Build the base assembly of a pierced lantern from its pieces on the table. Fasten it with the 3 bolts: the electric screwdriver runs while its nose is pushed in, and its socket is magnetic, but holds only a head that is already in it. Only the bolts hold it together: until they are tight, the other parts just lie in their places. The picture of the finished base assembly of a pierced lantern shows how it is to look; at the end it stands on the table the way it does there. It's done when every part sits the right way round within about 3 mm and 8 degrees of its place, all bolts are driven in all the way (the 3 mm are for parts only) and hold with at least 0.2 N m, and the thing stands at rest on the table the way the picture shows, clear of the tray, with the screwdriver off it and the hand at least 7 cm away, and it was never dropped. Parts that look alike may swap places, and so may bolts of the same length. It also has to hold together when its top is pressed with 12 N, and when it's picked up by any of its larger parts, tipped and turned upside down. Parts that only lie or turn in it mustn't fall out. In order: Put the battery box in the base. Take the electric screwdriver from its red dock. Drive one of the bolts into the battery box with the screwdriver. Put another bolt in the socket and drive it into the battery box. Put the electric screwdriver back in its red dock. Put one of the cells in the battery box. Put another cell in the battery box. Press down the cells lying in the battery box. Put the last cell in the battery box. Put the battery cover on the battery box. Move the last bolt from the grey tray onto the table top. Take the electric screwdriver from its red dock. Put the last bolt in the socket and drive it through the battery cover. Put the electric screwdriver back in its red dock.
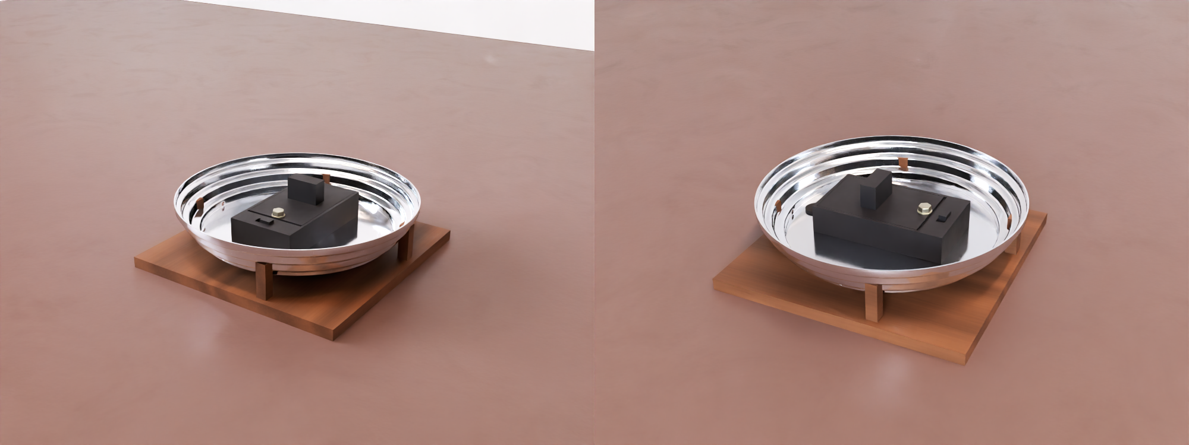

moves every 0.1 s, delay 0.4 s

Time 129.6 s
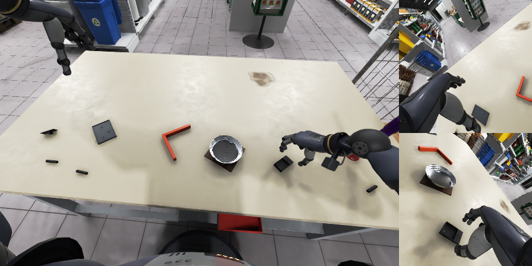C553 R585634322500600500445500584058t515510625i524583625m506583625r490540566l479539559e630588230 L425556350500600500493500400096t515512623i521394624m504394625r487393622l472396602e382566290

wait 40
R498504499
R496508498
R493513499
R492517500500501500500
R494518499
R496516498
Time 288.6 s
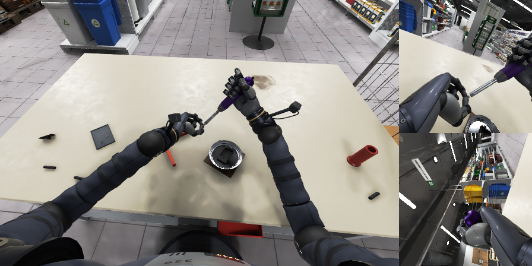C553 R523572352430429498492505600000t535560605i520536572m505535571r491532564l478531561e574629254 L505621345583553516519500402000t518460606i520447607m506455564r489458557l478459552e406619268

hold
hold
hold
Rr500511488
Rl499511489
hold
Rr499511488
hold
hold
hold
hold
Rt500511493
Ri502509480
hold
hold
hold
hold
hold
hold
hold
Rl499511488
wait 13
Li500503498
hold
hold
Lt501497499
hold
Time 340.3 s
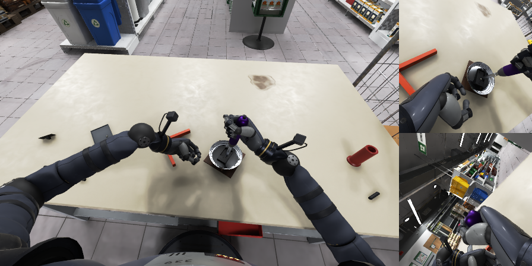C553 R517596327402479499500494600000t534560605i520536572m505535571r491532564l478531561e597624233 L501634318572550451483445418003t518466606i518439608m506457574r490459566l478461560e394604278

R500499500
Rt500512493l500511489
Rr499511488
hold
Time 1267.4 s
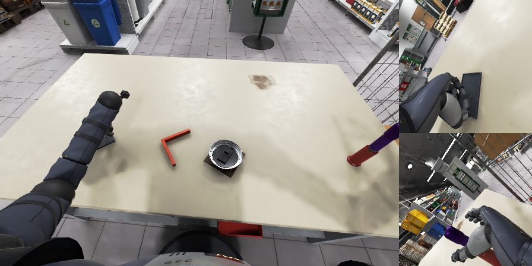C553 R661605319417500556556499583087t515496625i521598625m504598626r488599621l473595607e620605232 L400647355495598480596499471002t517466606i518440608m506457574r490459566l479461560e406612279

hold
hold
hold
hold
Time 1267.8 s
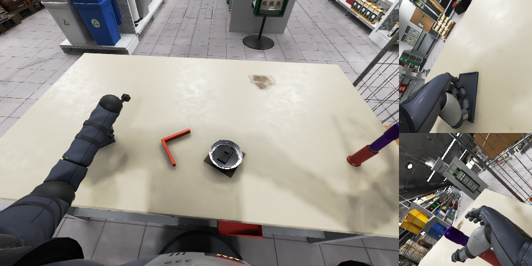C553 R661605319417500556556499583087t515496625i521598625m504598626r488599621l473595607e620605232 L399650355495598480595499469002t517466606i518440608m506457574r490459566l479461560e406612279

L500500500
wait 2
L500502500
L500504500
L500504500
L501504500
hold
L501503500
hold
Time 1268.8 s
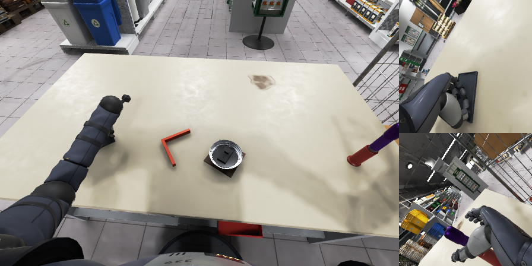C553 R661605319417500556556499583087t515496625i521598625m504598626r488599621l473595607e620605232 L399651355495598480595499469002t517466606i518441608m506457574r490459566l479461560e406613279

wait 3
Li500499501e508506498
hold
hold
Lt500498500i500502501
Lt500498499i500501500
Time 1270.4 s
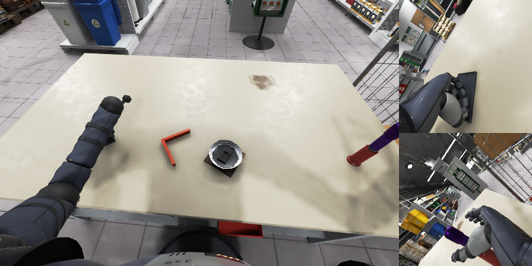C553 R661605319417500556556499583087t515496625i521598625m504598626r488599621l473595607e620605232 L399651356494598481595500469000t518462604i519443606m506457570r490459563l479461556e408614279

Lt500499500i500501501m500499498r499499498l500499498
Li500501501m500499498
Lt500499500i500501501l500499499
Lt500499500i500501501r500499499
Lt500499500
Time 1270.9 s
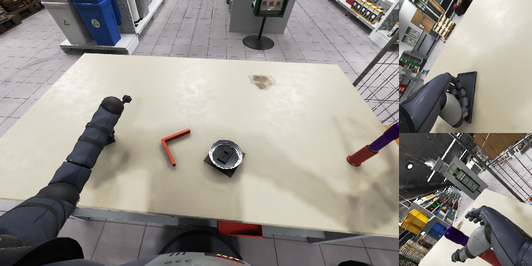C553 R661605319417500556556499583087t515496625i521598625m504598626r488599621l473595607e620605232 L399651356494598481595500469000t518461605i519444605m506457566r491459559l479460553e408614279

Lt500499500i500501501
hold
Lt500499500
Li500502500
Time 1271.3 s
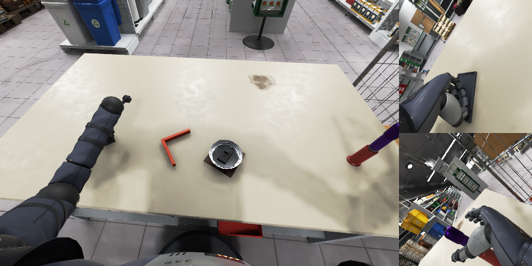C553 R661605319417500556556499583087t515496625i521598625m504598626r488599621l473595607e620605232 L399651356494598481595500469000t518460605i519445606m506456564r490458558l479459552e408614279

hold
Lt500498499
hold
hold
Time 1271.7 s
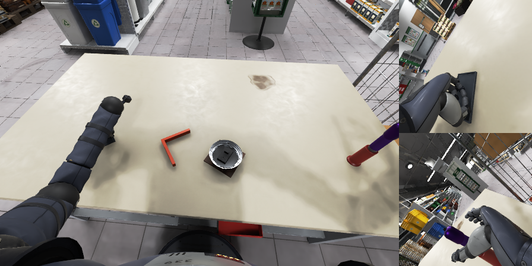C553 R661605319417500556556499583087t515496625i521598625m504598626r488599621l473595607e620605232 L399651356494598481595500469000t518460605i519445606m506456564r490458557l479459552e408614279

hold
hold
hold
L500503499
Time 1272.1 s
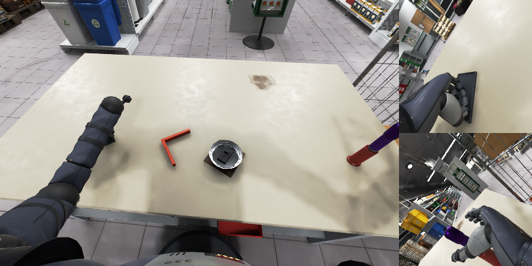C553 R661605319417500556556499583087t515496625i521598625m504598626r488599621l473595607e620605232 L399651356494598481595500469000t518460605i519446606m506456564r490458557l479459552e408614279

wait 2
L500502499
hold
L500501499
L500500499
L500499499
L499496499
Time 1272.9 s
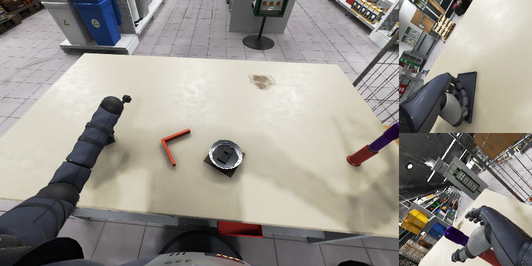C553 R661605319417500556556499583087t515496625i521598625m504598626r488599621l473595607e620605232 L399651356494598481595500469000t518460605i519446606m506456564r490458557l479459552e408614279

L499494500
L499493500
L500494500
hold
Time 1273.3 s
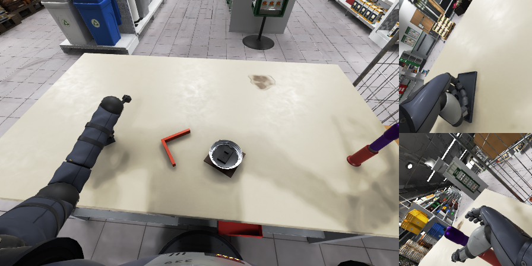C553 R661605319417500556556499583087t515496625i521598625m504598626r488599621l473595607e620605231 L399650355494598480595499469000t518459605i519446607m506456564r490458557l479459552e408614278

Li500502499
hold
hold
hold
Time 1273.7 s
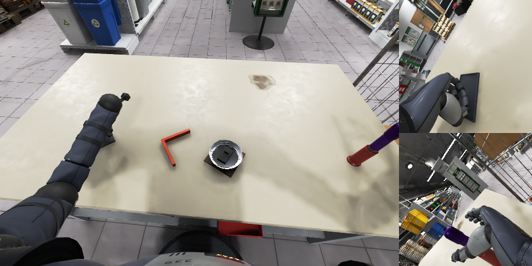C553 R661605319417500556556499583087t515496625i521598625m504598626r488599621l473595607e620605232 L399648355494598480595499469000t518459605i519446607m506456564r490458557l479459552e408614279

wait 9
Lt500498500
hold
hold
Lt500498499i501503499
hold
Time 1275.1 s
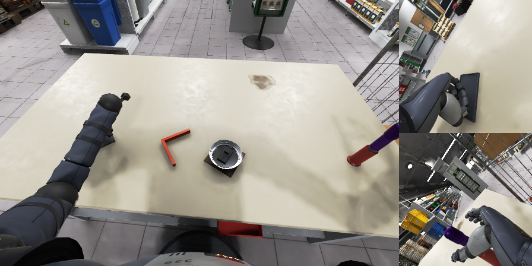C553 R661605319417500556556499583087t515496625i521598625m504598626r488599621l473595607e620605232 L399648355494598480595499469000t518459605i519446607m506456564r490458557l479459552e408614279

hold
Li500503498
hold
hold
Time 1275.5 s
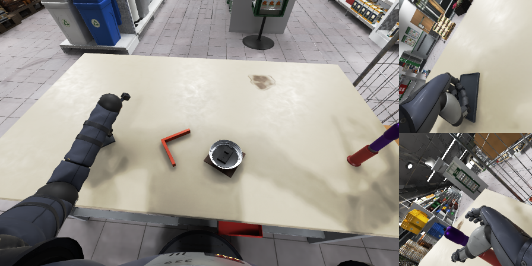C553 R661605319417500556556499583087t515496625i521598625m504598626r488599621l473595607e620605232 L399648355494598480595499469000t518459606i519446607m506456564r490458557l479459552e408614279

hold
hold
hold
hold
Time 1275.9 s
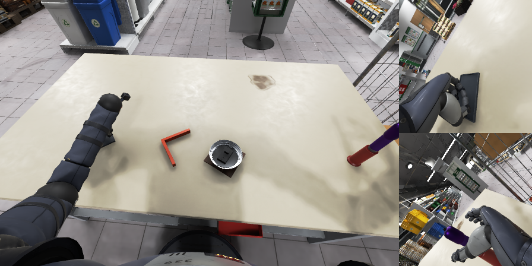C553 R661605319417500556556499583087t515496625i521598625m504598626r488599621l473595607e620605232 L399648355494598480595499469000t518459606i519446607m506456564r490458557l479459552e408614279

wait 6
L499499500
L496496499501499499500
L492491498502498499500
L485484496503498498500
L479479493503497496500
L474475488504494495500i501504498
L474474485504493496500
L483482486502494497500
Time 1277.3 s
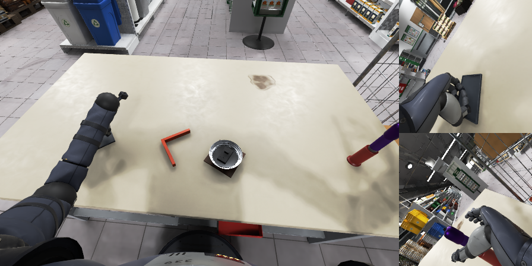C553 R661605319417500556556499583087t515496625i521598625m504598626r488599621l473595607e620605231 L398646355495598482595499470000t518459606i519446607m506456564r490458557l479459552e406613278

L494491490500495498500
L502490499502497500500e486489500
L507486508505500500500e459460501
L501493497501498499500e440434497
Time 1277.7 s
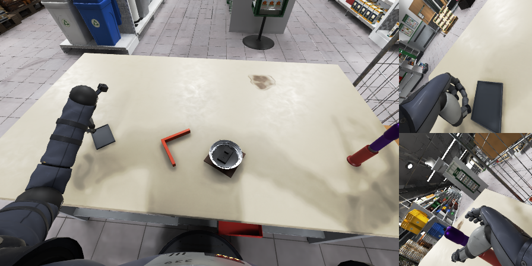C553 R661605319417500556556499583087t515496625i521598625m504598626r488599621l473595607e620605232 L388636351503599488597495477000t518459606i519446607m506456564r490458557l479459552e400611274

L496505475496489497500e451440492
L503511468495483497500e478472493
L519513476496483499500e494487503
L529517483496484500500e499483515
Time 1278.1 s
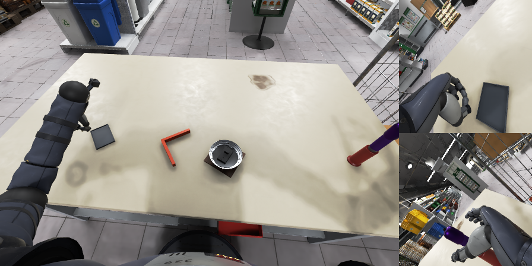C553 R661605319417500556556499583087t515496625i521598625m504598626r488599621l473595607e620605231 L388630350504600492598494481000t518460606i519447607m506456564r490458557l479459552e384596273

L531520486495484502500e502480522
L529524487494483503500e508486525
L527526488495484503500e513494524
L522523491496487502500e514501518
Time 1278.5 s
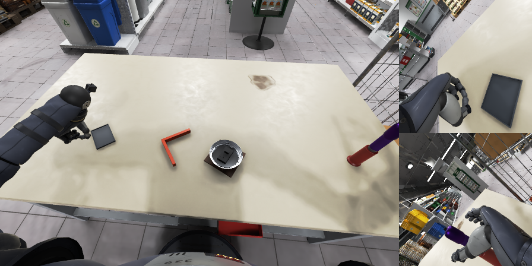C553 R662605319417500556556499583087t515496625i521598625m504598626r488599621l473595607e620605232 L393635339508599488600492504000t518460606i519447607m506456564r490458557l479459552e378585275

L516519495497491502500t500498499i500502498e512505514
L509514497498495501500t500499500i500501500
L504509499499498500500t500501500i500499500e504500505
L501504500499499500500t500503500i500498500
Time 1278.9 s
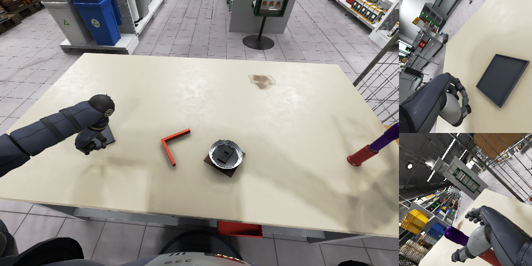C553 R662605319417500556556499583087t515496625i521598625m504598626r488599621l473595607e620605231 L403644333507598483597497525000t518460606i519447607m506456564r490458557l479459552e381582282

L500500501500500500500t500501500i500499500e500494503
L500495500499502498500t500504500i500495500m500501503r500500502l500501502
L500491500498504495500t500504500i499495500m500500506r500503503l500501504e495488500
L498489501496507491500i499496501m500500506r500502506l500501503e492482500
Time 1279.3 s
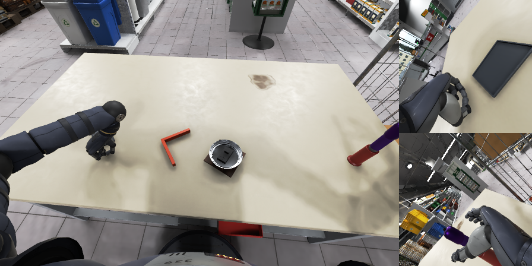C553 R661604319417500556556499583087t515496625i521598625m504598626r488599621l473595607e620605231 L408650332507598480594500534000t518460606i519447607m506456564r490458557l479459552e385583286

L497488501494511487500m500500506
L497488502493515483500t500501501m500501504l500500502
L496488502492518481500m500500502r500500502
L496489502492520479500m500500502r500500502
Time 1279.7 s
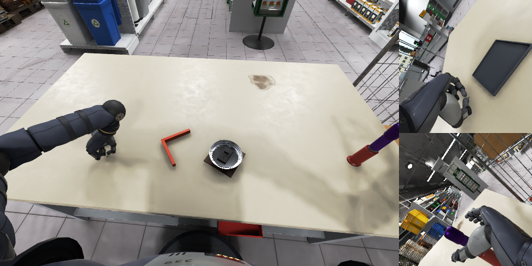C553 R661605319417500556556499583087t515496625i521598625m504598626r488599621l473595607e620605232 L408649332510597479595498531000t518463606i519442607m506457567r490459559l478460554e384580287

L498490503493521477500r500500502l500500502
L498491503495522477500e493491494
L498490503497522478500
L498490503498523478500l501500501
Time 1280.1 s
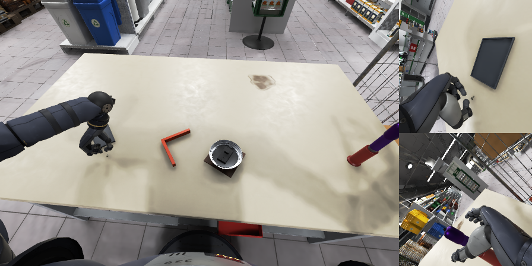C553 R661605319417500556556499583087t515496625i521598625m504598626r488599621l473595607e620605232 L407643332528588462596473509002t518466607i518440608m506457573r490460564l478460557e379573284

L499491503499523478500
L498491502501523478500l501501501
L498491502503524478500
L498492502505524479500
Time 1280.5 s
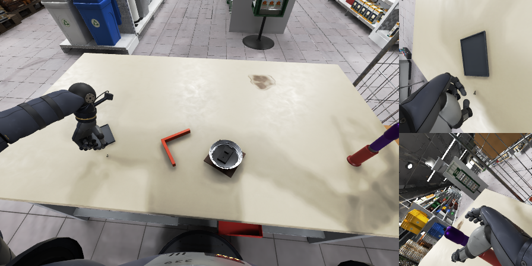C553 R661605319417500556556499583087t515496625i521598625m504598626r488599621l473595607e620605231 L407638333540573444580443482002t518466607i518440608m506457574r490460566l478460559e377570282

L498493503507524480500
L497496503508524481500
L496500502510523481500
L497504502512523482500
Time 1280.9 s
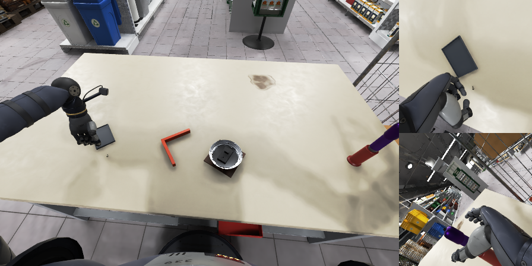C553 R662605319417500556556499583087t515496625i521598625m504598626r488599621l473595607e620605231 L406634333540561431546422458002t518466607i518440608m506457574r490460566l479461560e375570280

L497506502514523483500
L498508501516523484500
L499510500517523485500
L499510499519522487500
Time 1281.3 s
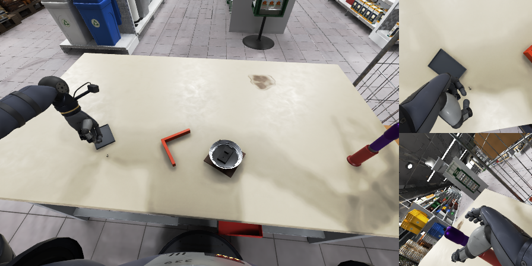C553 R661605319417500556556499583087t515496625i521598625m504598626r488599621l473595607e620605231 L405633334532560426504422438002t518466607i518440608m506457574r490460566l479461560e374571277

L499509499521521488500
L499510498522521490500
L499511497523520492500
L499510497523519493500
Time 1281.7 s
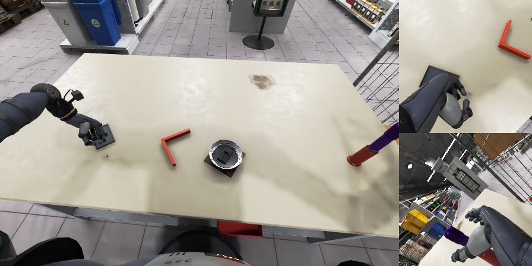C553 R661605319417500556556499583087t515496625i521598625m504598626r488599621l473595607e620605231 L404636335523569431468439428002t518466607i518440608m506457574r490460566l479461560e373572275

L498509498523517494500
L499508498521514496500
L499508498517511498500
L500506499512508499500
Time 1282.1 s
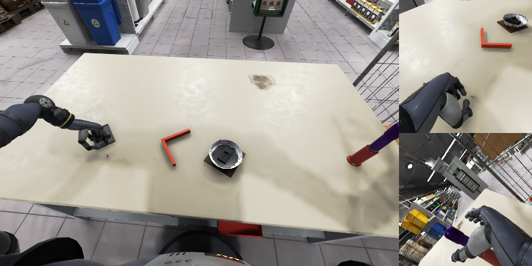C553 R661605319417500556556499583087t515496625i521598625m504598626r488599621l473595607e620605231 L403642335515587454434474429002t518466607i518440608m506457574r490460566l479461560e369573266

L500504500508505499500
L500502499
hold
hold
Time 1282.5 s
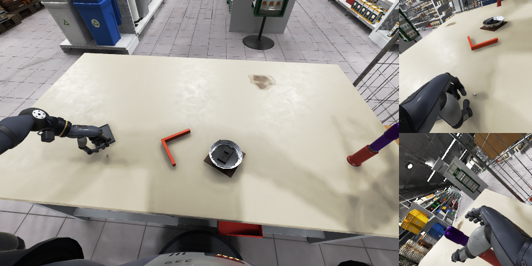C553 R661605319417500556556499583087t515496625i521598625m504598626r488599621l473595607e620605232 L402646335513596477420497440002t518466607i518440608m506457574r490460566l479461560e367572261

L500500500
hold
hold
hold
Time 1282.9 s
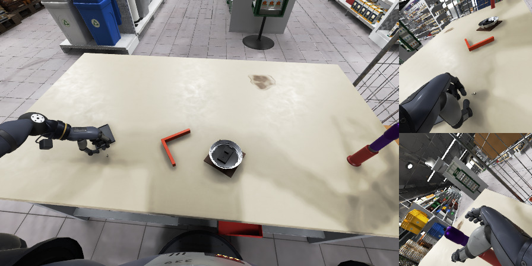C553 R661605319417500556556499583087t515496625i521598625m504598626r488599621l473595607e620605231 L403647336513597482418500442002t518466607i518440608m506457574r490460566l479461560e367572260

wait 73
R499500500
R496500502
R492499505500500499500
R486499510499500498500
R481500513499500497500
R477501515499500497500
R476501515499500498500
R476501514500500499500
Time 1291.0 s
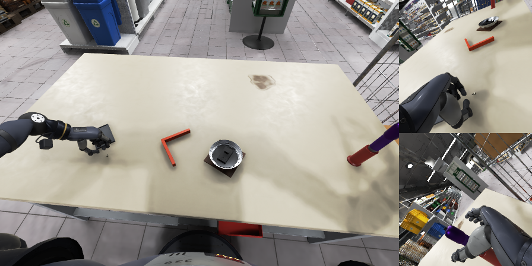C553 R660604320417501556556499583087t515496625i521598625m504598626r488599621l473595607e619606231 L403646336513597482418500442002t518466607i518440608m506457574r490460566l479461560e367572260

R477501514500500499500
R480501513
R484501511
R489501509
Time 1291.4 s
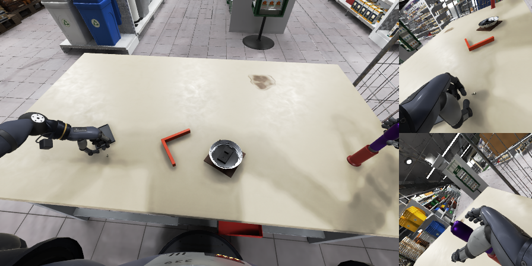C553 R650605326417505556556498583087t515496625i521598625m504598626r488599621l473595607e615610230 L403647336513597481418500442002t518466607i518440608m506457574r490460566l479461560e367572260

R493501506
R496500503
hold
hold
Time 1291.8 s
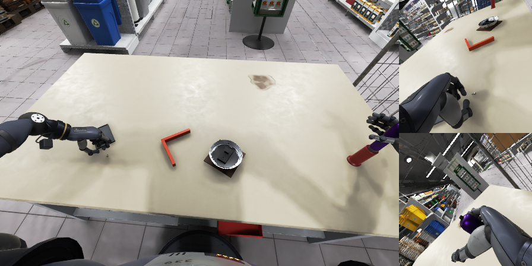C553 R641605333417506556556498583087t515496625i521598625m504598626r488599621l473595607e611614230 L403647336513597482418500442002t518466607i518440608m506457574r490460566l479461560e367572260

hold
hold
hold
hold
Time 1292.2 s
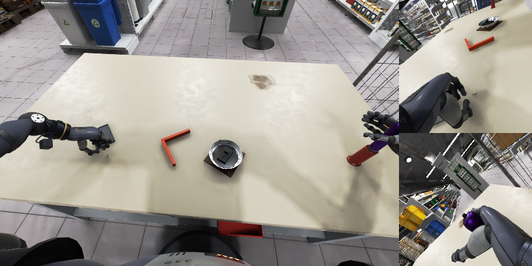C553 R640606334417506556556498583087t515496625i521598625m504598626r488599621l473595607e611614231 L403646336513597482418500442002t518466607i518440608m506457574r490460566l479461560e367572260

Rt500501500i500497501
Rt505513501i501477498m500488500r500494500
Rt512530499i500447477m501460486r500468495l501487503
Rt514551490i500448450m502444458r502441469l505455495
Rt512554479i499470444m501456446r502447445l506441468
Rt508537482i499494464m501481458r502472446l504458446
Rt505519487i500502485m500498477r501495471l500488453
Rt503512490i500503486m500501487r501500491l499505474
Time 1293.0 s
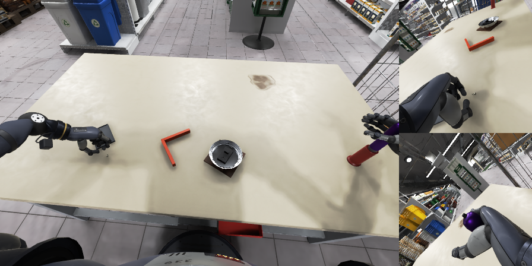C553 R640606334417506556556498583054t520508626i522571622m504582624r488589621l473592608e611614231 L403646336513597482418500442002t518466607i518440608m506457574r490460566l479461560e367572260

Rt501511491i500504486m500502487r500501491
Rt501510491i500504485m500502486r500502490l499508485
Rt501512491i501506486m500503486r500502489l499509486
Rt501512491i501507485m500504485r500503488l499509485
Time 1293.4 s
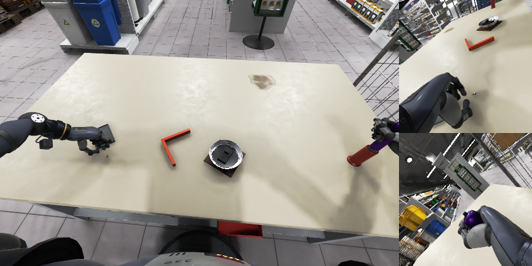C553 R640605334417504556556498583000t533556608i520539576m505538575r490535570l478533566e610614231 L403647335513597481418500442002t518466607i518440608m506457574r490460566l479461560e367572260

Rt502513491i501507483m500506486r500503487l499510485
Ri501508484m500506485r500504487
Rt502513491i501507482m500507484r500505486l499510485
Rt502514491i501508483r500506485
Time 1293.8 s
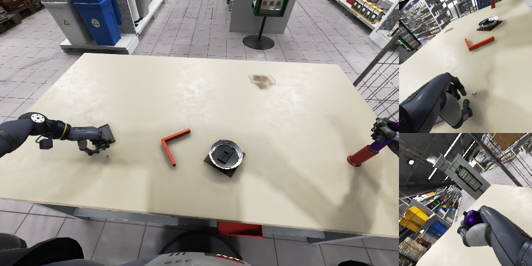C553 R640605334417503556556497583000t532559604i520539575m505538574r490535569l479533564e610615231 L403647336513597481418500442002t518466607i518440608m506457574r490460566l479461560e367572260

Rt502515491i500507481m500508483
Rt502515491m500507483r500507484l500510485
Rt502515491m500507482r500507485l500510484
Rt502515491r500507485
Rt502515491i501507481m501507481r500507484
Rt502515491l500510484
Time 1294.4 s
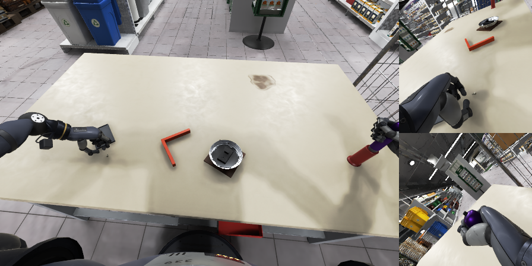C553 R639605334417502556555496583000t533561603i520538574m505538574r491533566l479532563e610615232 L403647335513597481418500442002t518466607i518440608m506457574r490460566l479461560e367572260

hold
Rt501515491i501507480m500507481r499507485
Rm500507480
Rl500510484
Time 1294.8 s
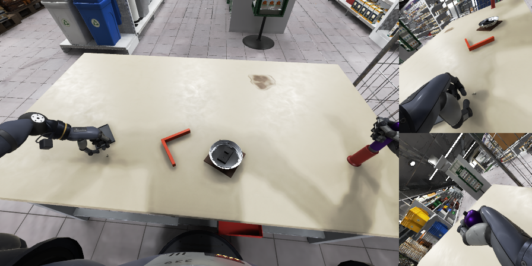C553 R639605334417502555555496583000t534560605i520538574m506537573r491533565l479532562e610615232 L403647335513597481418500442002t518466607i518440608m506457574r490460566l479461560e367572260

Ri500507480m500507480
Rt500515490i500507479m500507479
Rr500508485
hold
